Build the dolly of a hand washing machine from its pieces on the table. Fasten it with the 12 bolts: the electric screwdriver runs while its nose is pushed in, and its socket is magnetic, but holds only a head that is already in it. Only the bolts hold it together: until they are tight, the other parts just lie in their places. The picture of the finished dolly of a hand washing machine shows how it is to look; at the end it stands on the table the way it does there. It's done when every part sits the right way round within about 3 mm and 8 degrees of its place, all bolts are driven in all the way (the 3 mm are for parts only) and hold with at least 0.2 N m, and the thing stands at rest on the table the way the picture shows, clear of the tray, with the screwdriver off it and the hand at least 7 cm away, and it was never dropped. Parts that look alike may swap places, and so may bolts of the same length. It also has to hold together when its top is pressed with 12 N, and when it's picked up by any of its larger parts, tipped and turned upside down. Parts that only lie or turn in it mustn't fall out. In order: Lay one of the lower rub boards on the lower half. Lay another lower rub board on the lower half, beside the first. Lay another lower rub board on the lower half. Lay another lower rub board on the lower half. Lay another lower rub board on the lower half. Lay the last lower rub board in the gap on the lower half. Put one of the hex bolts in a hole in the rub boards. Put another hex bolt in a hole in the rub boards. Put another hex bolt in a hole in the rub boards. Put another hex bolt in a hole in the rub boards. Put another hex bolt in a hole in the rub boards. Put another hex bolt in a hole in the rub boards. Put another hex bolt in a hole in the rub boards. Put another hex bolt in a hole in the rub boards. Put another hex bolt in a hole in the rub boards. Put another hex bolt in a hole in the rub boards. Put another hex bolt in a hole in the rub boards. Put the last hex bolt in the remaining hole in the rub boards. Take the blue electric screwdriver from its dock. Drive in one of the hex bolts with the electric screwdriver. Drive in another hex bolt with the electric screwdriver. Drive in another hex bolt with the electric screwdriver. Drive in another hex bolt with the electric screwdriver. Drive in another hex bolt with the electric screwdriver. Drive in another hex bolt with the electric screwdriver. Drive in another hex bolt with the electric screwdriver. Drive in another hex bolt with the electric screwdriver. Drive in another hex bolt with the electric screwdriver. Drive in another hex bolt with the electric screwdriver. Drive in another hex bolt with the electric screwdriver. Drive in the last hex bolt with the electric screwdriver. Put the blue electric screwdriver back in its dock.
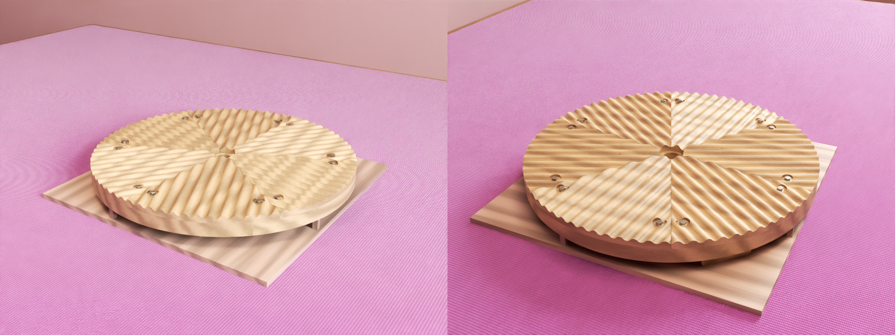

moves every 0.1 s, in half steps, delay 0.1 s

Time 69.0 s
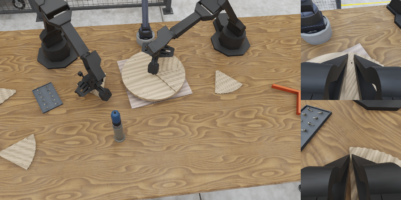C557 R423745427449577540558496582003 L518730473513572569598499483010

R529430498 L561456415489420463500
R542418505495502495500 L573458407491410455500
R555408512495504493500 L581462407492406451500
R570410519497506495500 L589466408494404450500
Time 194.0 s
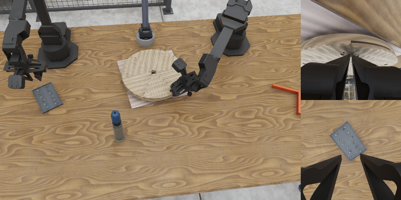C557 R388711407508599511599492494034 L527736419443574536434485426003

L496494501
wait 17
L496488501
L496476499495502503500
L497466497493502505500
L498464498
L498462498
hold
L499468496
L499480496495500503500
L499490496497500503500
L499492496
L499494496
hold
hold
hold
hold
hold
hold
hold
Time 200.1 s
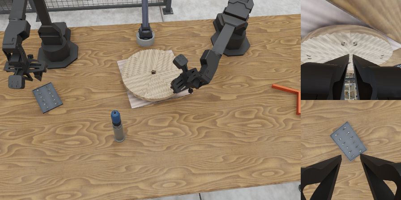C557 R388712407508599511599492494034 L528729419442573536434484427006

L495460495
hold
hold
hold
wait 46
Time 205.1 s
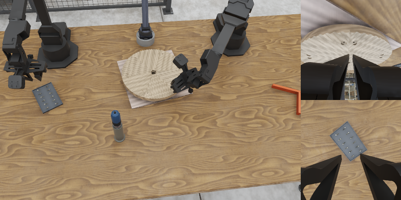C557 R388712407508599511599492494034 L528729419442573536434484427006

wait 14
R499494496498500500476 L497464495
R495496495503510497500 L509456494489502504500
R490504492508524493500 L528448492485504505500
R479522492519546488500 L559430484475508503500
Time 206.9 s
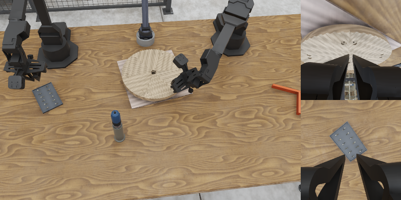C557 R388712407510599513599491489012 L528728419442574535433482428006

R469544491530564484500 L591416474465510501500
R464570496541580480500 L617408470458514497500
R459590500545586479500 L631408469454514494500
R462604498545586479500 L639414472453516490500
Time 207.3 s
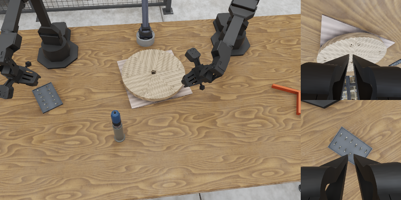C557 R382722406527593525586489449010 L544718415446580525428471437006

R466608497541578480500 L643422479453518488500
R473592494532562484500 L646428486454520484500
R481568494523542488500 L649432493457520481500
R491540496512524492500 L651436501457518479500
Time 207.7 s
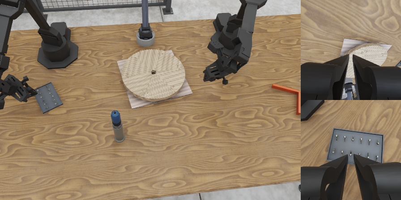C557 R378737406544585530562496421010 L564711411453588513420465451006

L653440510460520475500
L655446512461520473500
R501500496 L656450515463520470500
L657456519466520466500
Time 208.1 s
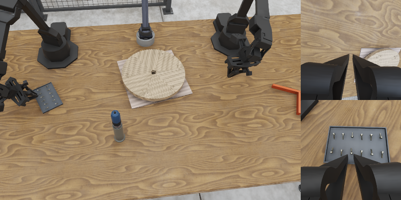C557 R377741406548582530556498417010 L588704412466594499411468469006

L657462523469520465500
L649472532471518463500
L637484539477518462500
L610492540482514468500
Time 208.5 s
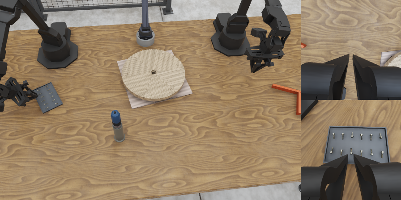C557 R377741406548582530556498417010 L613701415484598488403482484006

L581496533487510475500
L549494521
hold
hold
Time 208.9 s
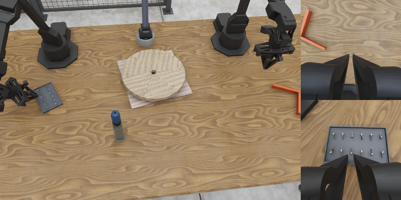C557 R377741406548582530556498417010 L626702420496599484401494490006

hold
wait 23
R502500498498504500500
R508502502498506500500
R515506505
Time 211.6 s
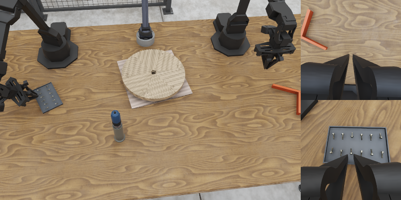C557 R377741406548582530556497417010 L626702420496599484401494490006

R519510508
R519512506498502500500
R516514503
R508514500
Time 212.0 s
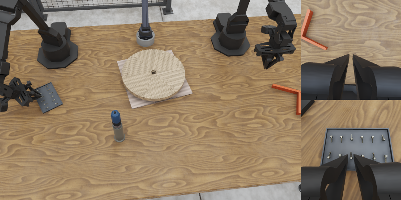C557 R380744408549582530554498416010 L626702420496599484401494490006

R504512499
R502510498500500500500
R502506498
hold
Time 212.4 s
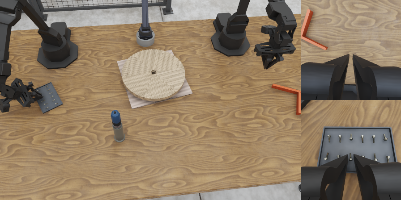C557 R380746408549582530554498416010 L626702420496599484401494490006

R502500498
hold
hold
hold
R502498498498500500490
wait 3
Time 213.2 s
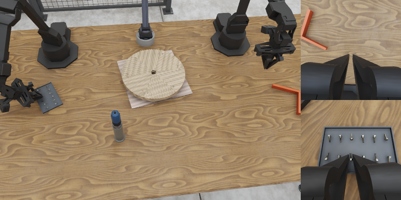C557 R380746408550582530554498416006 L626702421496599484401494490006

hold
hold
hold
hold
hold
hold
hold
hold
L502486500
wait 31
R502484498498498502500
R502468500495496503500
R516448510491488504500
R533426519484478507500
R562416525473462511500
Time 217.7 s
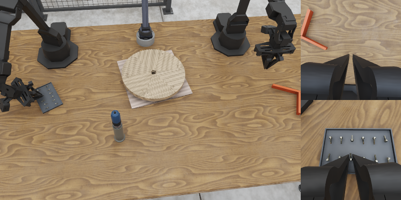C557 R381743409548582530556498417006 L626702421496599484401494490006

R589416525467446513500
R610420511458432514500
R622426493452426512500
R628436482451424510500
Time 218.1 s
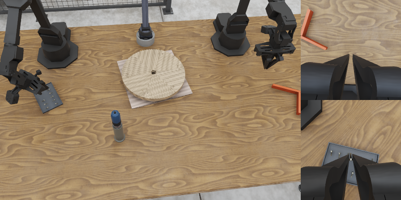C557 R395731412534590528578490438006 L626702421496599484401494490006

R634444475449426508500
R643454473452428504500
R649462474455432501500
R649468481458434497500
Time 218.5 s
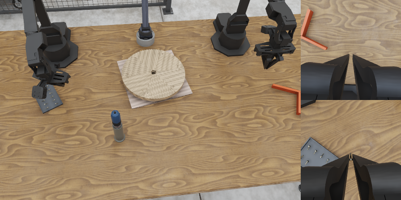C557 R413726411522596519595484472006 L626702421496599484401494490006

R648470484460438496500
R647476492462440494500
R648476499465444493500
R650480505465446491500
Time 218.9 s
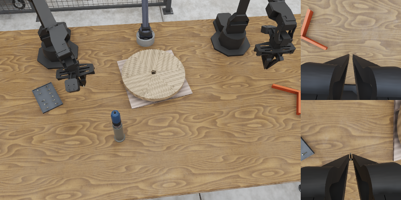C557 R439722410518598505597481515006 L626702421496599484401494490006

R651482510466448489500
R652484514468450487500
R653484520470452486500
R651486528473454484500
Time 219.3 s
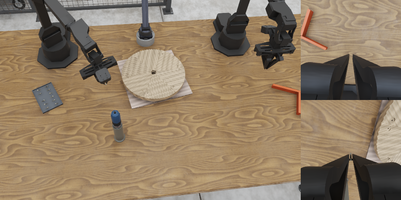C557 R460721412522597496589481542006 L626702421496599484401494490006

R652488536473454484500
R650488544475456484500
R649490550475458482500
R648492554477460483500
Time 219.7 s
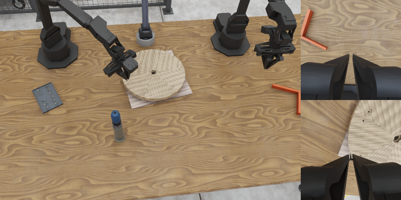C557 R485721419531594490572483568006 L626702421496599484401494490006

R646496555477462481500
R643498557479464481500
R641500559481464482500
R639500560483466482500
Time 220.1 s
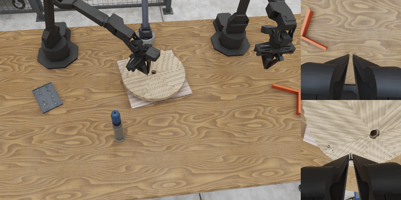C557 R507723429541590488555486583006 L626702421496599484401494490006

R636502562483468482500
R632504561485472483500
R628506560487474483500
R606504551491480486500
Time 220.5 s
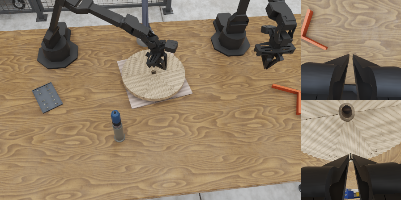C557 R527727439549587489539490592006 L626702421496599484401494490006

R582500538492486488500
R551490521496492491500
R531484507
hold
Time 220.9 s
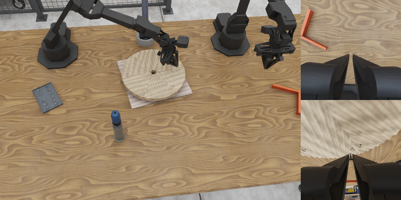C557 R538730446552585491531491595006 L626702421496599484401494490006

hold
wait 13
R507482497
R505490497
R504498499498500498500
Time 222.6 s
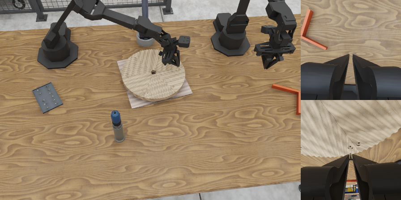C557 R539730446553584491531491595006 L626702421496599484401494490006

R502506498
R502510498
R502508498
R504504499
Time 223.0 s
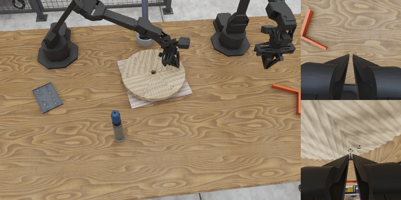C557 R539733446553584491530491595006 L626702421496599484401494490006

R504500499
R504498499
R504496499
R504494499
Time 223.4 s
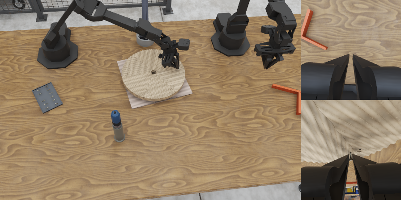C557 R539735446553585491531491595006 L626702421496599484401494490006

R507490497
R509486498
hold
R511484498
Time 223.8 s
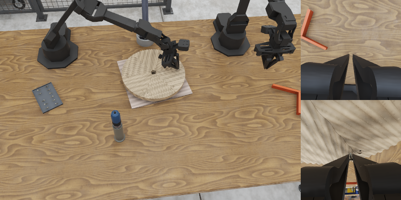C557 R539735446553585491531491595006 L626702421496599484401494490006

R511484498
R509486498
R505492497498500498500
R502490498
R503478497499500496500
R503470497499500494500
hold
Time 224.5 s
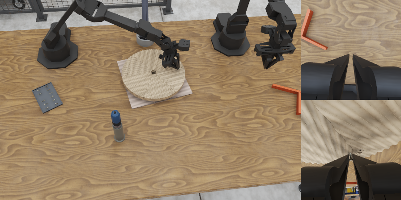C557 R540735445553585491530491595006 L626702421496599484401494490006

R503468497
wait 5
R503466497
R505458497497500493500
R505450497498500491500
R507442497
R507436497498500489500
R505438497
R505440497
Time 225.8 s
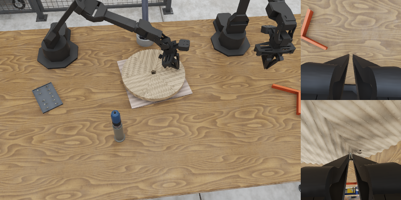C557 R539735446552585491530491595006 L626702421496599484401494490006

hold
R505452497
R505470497497502493500
R505486497499502496500
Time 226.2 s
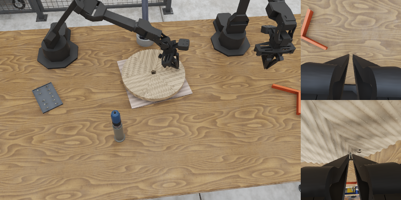C557 R539735446553585491530491595006 L626702421496599484401494490006

R505490497
R506492499
R506490499
R508488500
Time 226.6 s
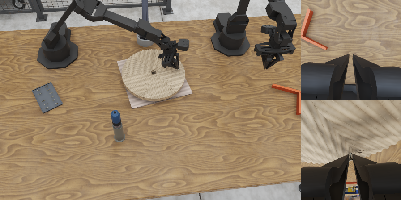C557 R539735445553584491531491595006 L626702421496599484401494490006

R510486500498500498500
R513484499
R512486501
R510488500
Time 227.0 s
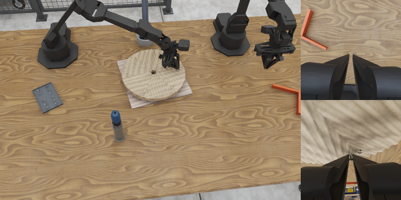C557 R540735445552585490531491595006 L626702421496599484401494490006

R506492499
R502494498500500498500
R502482498499500496500
R502470498499500494500
R502468498
hold
hold
L502486498
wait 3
R502466500
R502464498
R502462498
R502458498497500493500
R502454498498500491500
R502462498497500493500
R502474498
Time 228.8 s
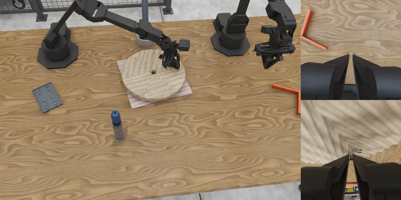C557 R540735445553584490531491595006 L626702421496599484401494490006

R500486498498500498500
R500496498
R500498498500500500500
R500500498
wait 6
R502482498498500498500
R505462497497500493500
R507448495498500491500
R509436496498500489500
R509432498
R511428498
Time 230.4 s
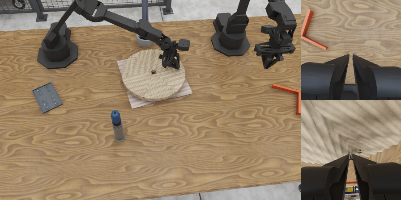C557 R540735445553584490531492595006 L626702421496599484401494490006

R511430498
R511436498
R508458500498500491500
R506482501499500496500
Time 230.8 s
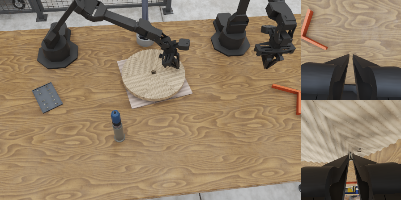C557 R540734446553584490531492595006 L626702421496599484401494490006

R504492501
R504496501498500498500
R504494499
R506490499
R509484498
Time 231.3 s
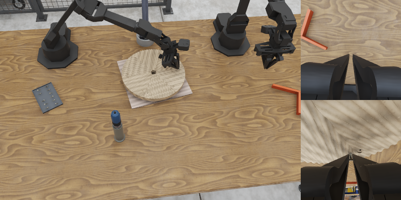C557 R540735446552585490531492595006 L626702421496599484401494490006

R511484498
hold
R511486496
R507490497
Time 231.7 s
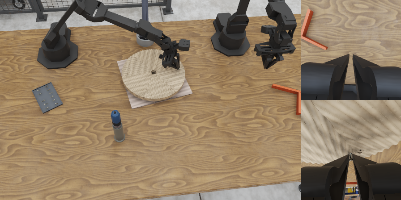C557 R540736445552585490531492595006 L626702421496599484401494490006

R503496497500500498500
R502484498499500496500
R503470497499500494500
R503464497
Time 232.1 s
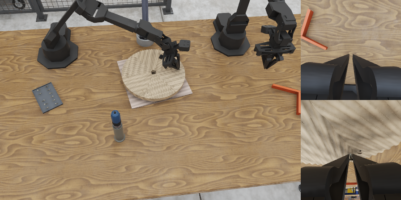C557 R540736446552585490531492595006 L626702421496599484401494490006

hold
R503464497497500493500
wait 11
R503464497499500494514
R503464497499500494504
hold
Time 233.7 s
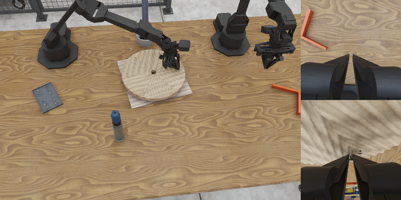C557 R540736446552585490530492595010 L626702421496599484401494490006

hold
R503458497
R500452498
R497438495497500493500
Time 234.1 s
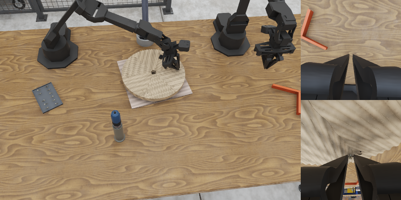C557 R540736446552585491530492595010 L626702421496599484401494490006

R494422491495500493500
R481408475491498494500
R461402455486496497500
R436410433483494505500
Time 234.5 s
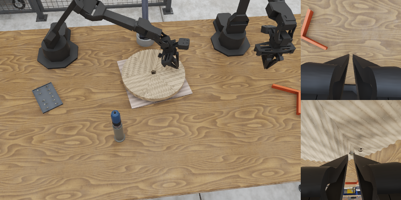C557 R537731444551586489529495596010 L626702421496599484401494490006

R414424414479494510500
R397438407476494515500
R385448406475492519500
R379454413475490521500
